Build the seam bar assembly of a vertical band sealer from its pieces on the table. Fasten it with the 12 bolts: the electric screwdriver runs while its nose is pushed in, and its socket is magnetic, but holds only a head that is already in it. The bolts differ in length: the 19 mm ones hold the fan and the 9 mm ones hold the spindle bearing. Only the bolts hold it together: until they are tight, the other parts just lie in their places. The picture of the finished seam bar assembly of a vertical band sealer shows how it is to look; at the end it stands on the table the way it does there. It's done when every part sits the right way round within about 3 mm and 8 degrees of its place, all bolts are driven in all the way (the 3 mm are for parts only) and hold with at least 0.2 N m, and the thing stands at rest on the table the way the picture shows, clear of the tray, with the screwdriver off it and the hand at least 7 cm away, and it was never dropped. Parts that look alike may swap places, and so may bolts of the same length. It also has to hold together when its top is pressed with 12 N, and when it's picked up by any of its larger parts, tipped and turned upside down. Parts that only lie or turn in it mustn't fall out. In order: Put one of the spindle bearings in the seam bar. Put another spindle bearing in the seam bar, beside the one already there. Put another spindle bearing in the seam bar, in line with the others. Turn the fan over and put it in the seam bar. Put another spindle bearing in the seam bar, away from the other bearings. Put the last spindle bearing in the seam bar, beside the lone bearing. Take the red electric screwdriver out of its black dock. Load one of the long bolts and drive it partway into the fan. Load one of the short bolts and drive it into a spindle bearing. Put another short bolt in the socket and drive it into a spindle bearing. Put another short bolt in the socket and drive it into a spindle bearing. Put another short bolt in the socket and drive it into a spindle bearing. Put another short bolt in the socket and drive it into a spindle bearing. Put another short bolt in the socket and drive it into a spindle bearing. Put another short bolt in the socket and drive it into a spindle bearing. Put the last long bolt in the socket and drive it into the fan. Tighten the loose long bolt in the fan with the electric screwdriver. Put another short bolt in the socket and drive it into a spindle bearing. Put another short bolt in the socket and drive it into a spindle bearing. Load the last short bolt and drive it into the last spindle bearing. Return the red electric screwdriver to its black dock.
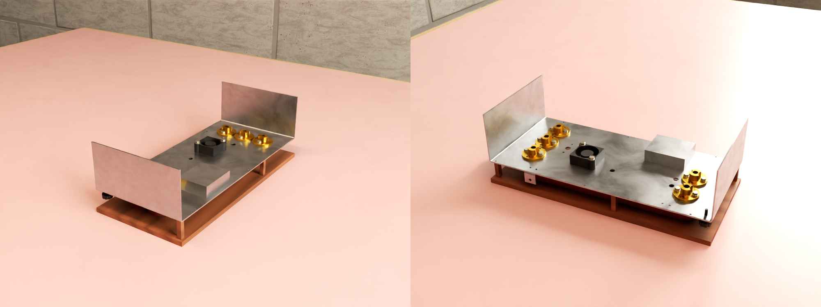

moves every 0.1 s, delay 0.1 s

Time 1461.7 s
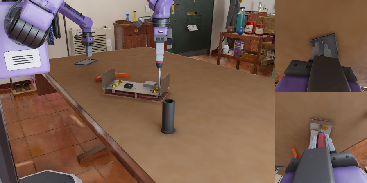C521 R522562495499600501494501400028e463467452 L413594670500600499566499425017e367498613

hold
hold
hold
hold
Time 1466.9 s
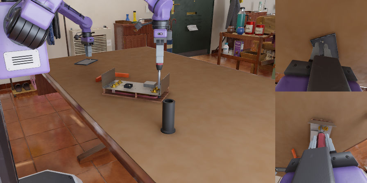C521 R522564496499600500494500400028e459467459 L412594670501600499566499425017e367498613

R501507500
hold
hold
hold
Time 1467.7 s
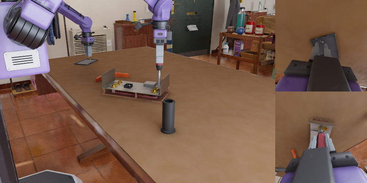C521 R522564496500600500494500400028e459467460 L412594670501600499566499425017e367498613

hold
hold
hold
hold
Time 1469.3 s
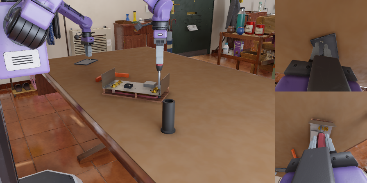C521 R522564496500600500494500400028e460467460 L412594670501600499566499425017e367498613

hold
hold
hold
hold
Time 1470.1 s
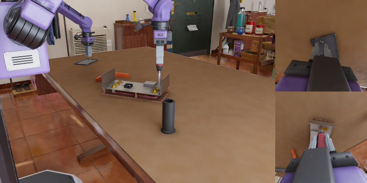C521 R522565496500600500494500400028e460467460 L412594670501600499566499425017e367498613

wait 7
Re497502509
hold
hold
hold
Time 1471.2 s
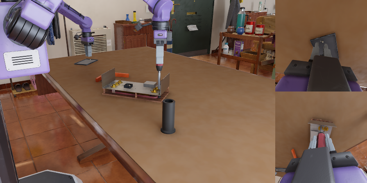C521 R522565496499600500494500400028e459467462 L412594670501600499566499425017e367498613

hold
R501505499
R501503499
R501501499
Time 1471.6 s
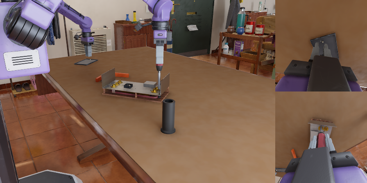C521 R522565496500600500494500400028e458467462 L412594670500600499566499425017e367498613

R501498499
R501495499
R501493500
R501491500
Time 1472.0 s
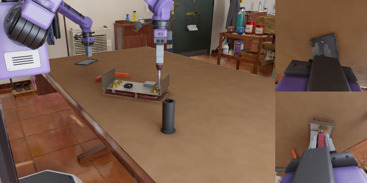C521 R522564496499600500494500400028e458467461 L413594670500600499566499425017e367498613

R501487500
R500488500
hold
hold
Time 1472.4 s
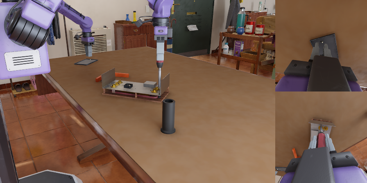C521 R522560496500600500494500400028e457466461 L413594670500600499566499425017e367498613

hold
hold
hold
hold
hold
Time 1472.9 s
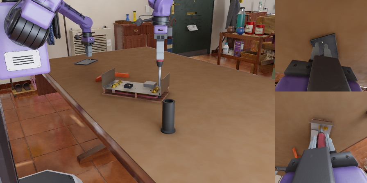C521 R522560496500600500494500400028e457466461 L413594670500600499566499425017e367498613

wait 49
L500500499
L499502499
L499503498
L498505498
L499506498
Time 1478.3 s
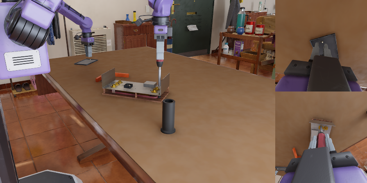C521 R522560496500600500494500400028e457466461 L413595670500600499566499425017e367498613

L499507498
L499507499
L499505499
L499503500
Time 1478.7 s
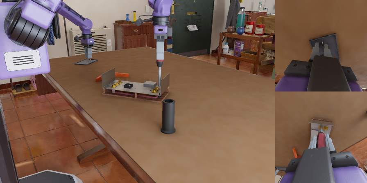C521 R522560496500600500494500400028e457466461 L412597669500600499566499425017e367499613

hold
L500501500
hold
hold
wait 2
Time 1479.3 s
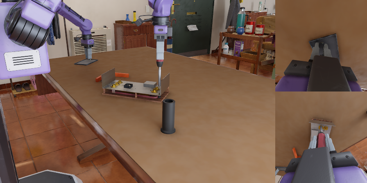C521 R522560496500600500494500400028e457466461 L412598669500600499566499425017e367500614

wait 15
L500502500
L500504500
L500506500
L499506500
L499506499
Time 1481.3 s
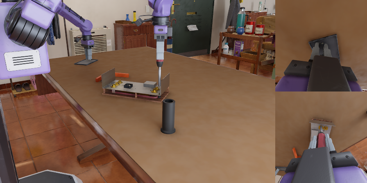C521 R522560496500600500494500400028e457466461 L412599669500600499566499425017e368501614

L499505499
L499505499
L500504500
L500504500
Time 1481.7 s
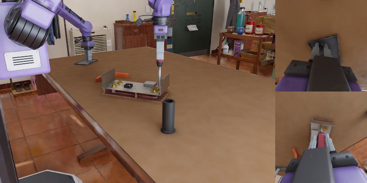C521 R522560496500600500494500400028e457466461 L412601669500600499566499425017e368501614

L500500500
hold
hold
hold
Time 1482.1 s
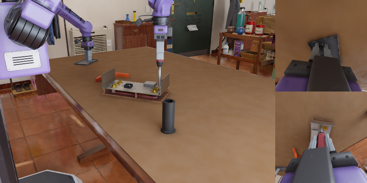C521 R522560496500600500494500400028e457466461 L412601669500600499566499425017e368501614

hold
hold
hold
hold
L500499500500500500492
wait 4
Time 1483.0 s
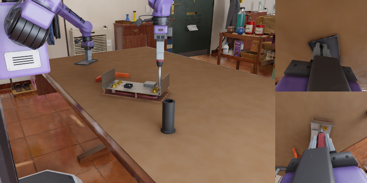C521 R522560496500600500494500400028e457466461 L412601669500600499566499425012e368501614

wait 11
L500499499
L500499498
L499499495
L498499491
L497499489
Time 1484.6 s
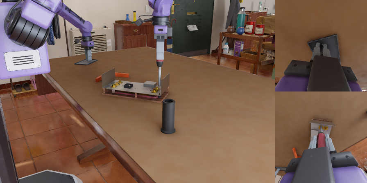C521 R522560496500600500494500400028e457466461 L412601668500600499566499425012e367500614

L497499488
L497500490
L498501493
hold
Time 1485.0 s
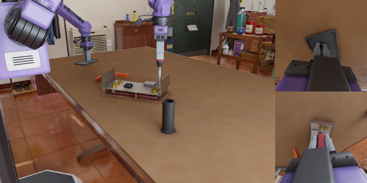C521 R522560496500600500494500400028e457466461 L411601664500600499566499425012e366498613

hold
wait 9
L500500500500500500507
hold
hold
